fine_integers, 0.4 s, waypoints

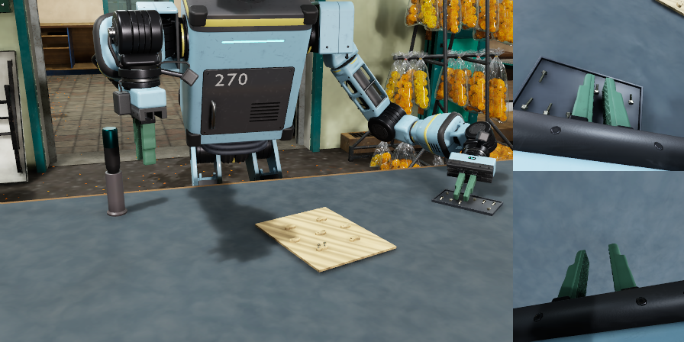R 681 -321 238, 1 0 -100, 96 27 1, 26. L 508 452 24, 60 -62 -50, -72 -69 0, 12. Base. Camera 1589 -350 513, -92 23 -32, 24 97 0
68056,-32064,23797,18924,24928,95,2631,50789,45237,2449,22339,-9528,12929,1218,0,0,0

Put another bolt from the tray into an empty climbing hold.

67981,-32033,23855,19024,25032,60,2631,50741,45043,1649,22419,-9450,12872,918,0,-2,0
